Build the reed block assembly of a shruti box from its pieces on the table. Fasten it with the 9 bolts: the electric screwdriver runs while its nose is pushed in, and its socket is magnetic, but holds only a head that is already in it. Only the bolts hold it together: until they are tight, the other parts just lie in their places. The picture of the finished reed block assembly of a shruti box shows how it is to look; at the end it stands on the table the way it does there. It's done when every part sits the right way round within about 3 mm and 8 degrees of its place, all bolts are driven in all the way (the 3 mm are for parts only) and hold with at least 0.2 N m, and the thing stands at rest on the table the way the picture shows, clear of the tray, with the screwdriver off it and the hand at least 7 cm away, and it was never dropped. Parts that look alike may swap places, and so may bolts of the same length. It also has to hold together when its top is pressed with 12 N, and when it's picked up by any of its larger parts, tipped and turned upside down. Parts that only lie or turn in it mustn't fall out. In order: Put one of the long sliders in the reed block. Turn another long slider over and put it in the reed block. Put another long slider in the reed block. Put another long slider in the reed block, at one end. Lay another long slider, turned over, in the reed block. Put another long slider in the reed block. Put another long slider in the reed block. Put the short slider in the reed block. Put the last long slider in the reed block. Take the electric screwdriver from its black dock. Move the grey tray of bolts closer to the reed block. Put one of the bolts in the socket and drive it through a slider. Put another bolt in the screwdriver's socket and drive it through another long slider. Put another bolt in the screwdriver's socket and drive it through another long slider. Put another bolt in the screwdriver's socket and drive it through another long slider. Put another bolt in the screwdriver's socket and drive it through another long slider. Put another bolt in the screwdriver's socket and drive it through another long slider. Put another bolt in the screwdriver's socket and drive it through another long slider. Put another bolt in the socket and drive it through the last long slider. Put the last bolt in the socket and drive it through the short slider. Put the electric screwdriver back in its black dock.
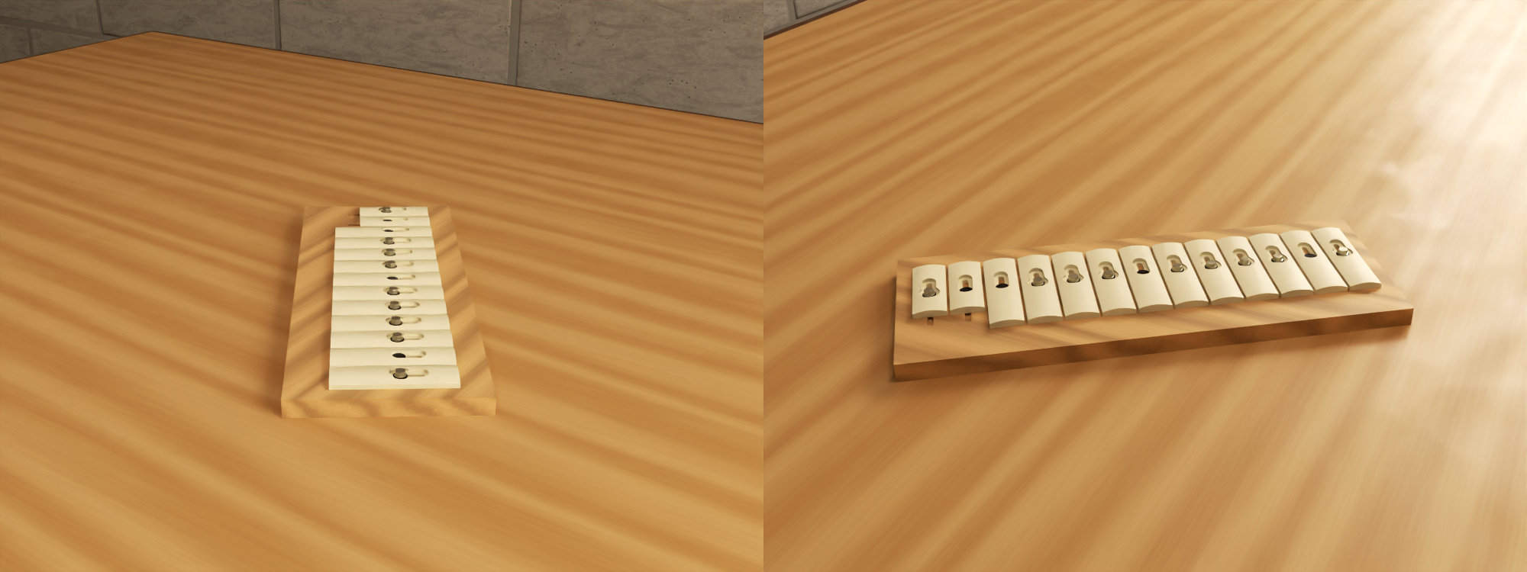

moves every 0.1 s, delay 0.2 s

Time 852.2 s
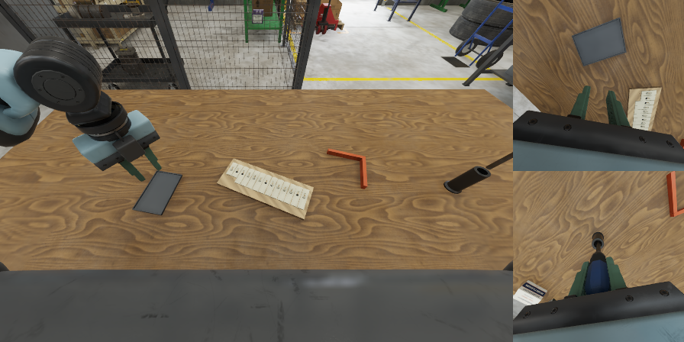C555 R662569318500600500412500547029e639534247 L436582304499600500566501575030e370527265 E500555

R500516499
R500518499
R501519500
R500522500
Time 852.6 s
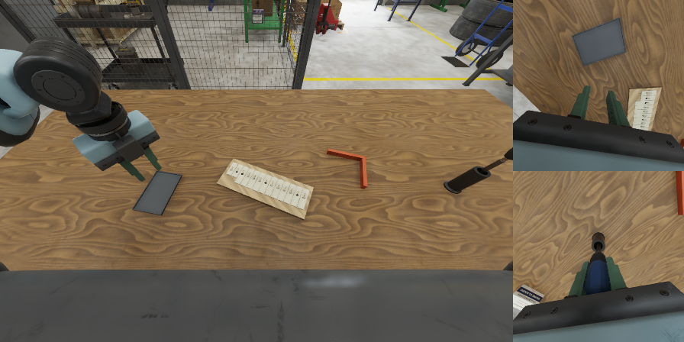C555 R663576318500600500412500547029e639536246 L436582304499600500566501575030e370527265 E500555

R499524499
R499521499
R500516500
R500512500
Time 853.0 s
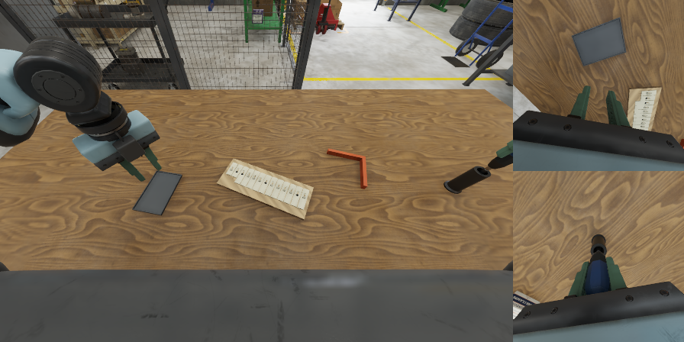C555 R663587317500600500412500547029e640539244 L436582304499600500566501575030e370527265 E500555

R500509500
R500505500
hold
hold
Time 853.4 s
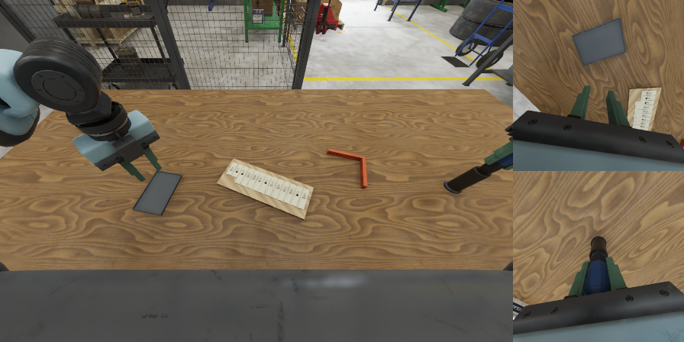C555 R663593317500600500412500547029e640541244 L436582304499600500566501575030e370527265 E500555

hold
hold
hold
R500500499500500499524
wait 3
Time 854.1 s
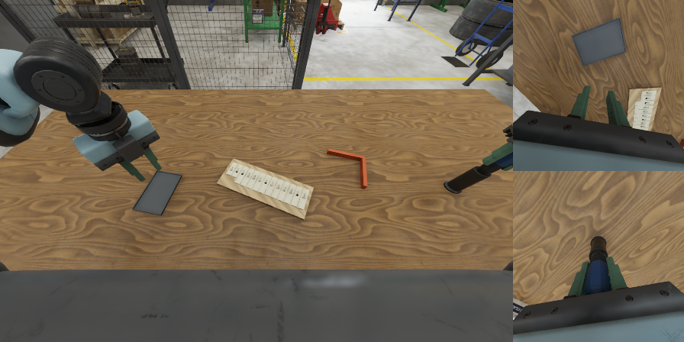C555 R663593317501600500412501547037e640541244 L436582304499600500566501575030e370527265 E500555

hold
R500492501
R500480500
R499471500
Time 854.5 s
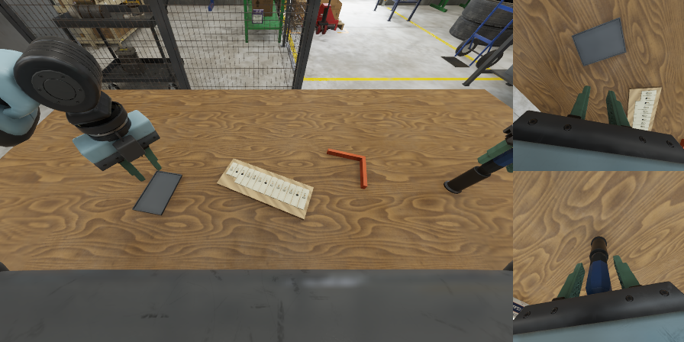C555 R663593317501600500412501547053e640541244 L436582304499600500566501575030e370527265 E500555

R499469500500500501503
R499469501e498488505
R499470501
R499473501
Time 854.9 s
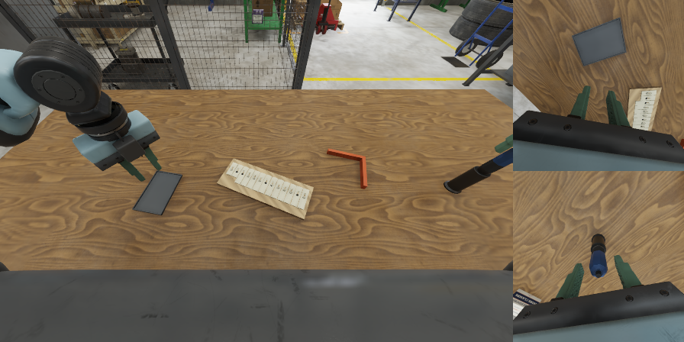C555 R662579318500600500412500547056e639537245 L436582304499600500566501575030e370527265 E500555

R500478500
R500485500
hold
R500500500
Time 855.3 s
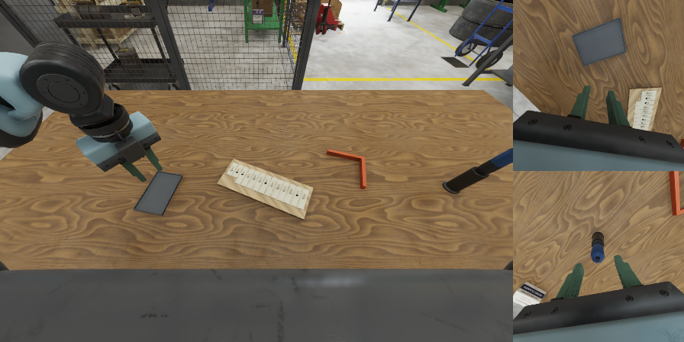C555 R662570318500600500412500547056e639535247 L436583304499600500566501575030e370527265 E500555

hold
R500500500
hold
hold
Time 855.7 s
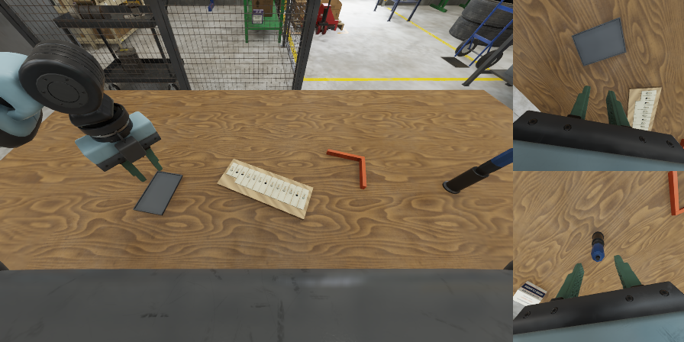C555 R662570318500600500412500547056e639535247 L436583304499600500566501575030e370527265 E500555

hold
hold
hold
hold
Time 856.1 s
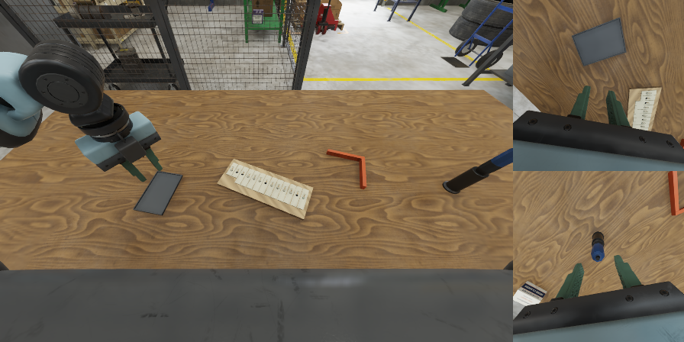C555 R662570318500600500412500547056e639535247 L436583304499600500566501575030e370527265 E500555

done
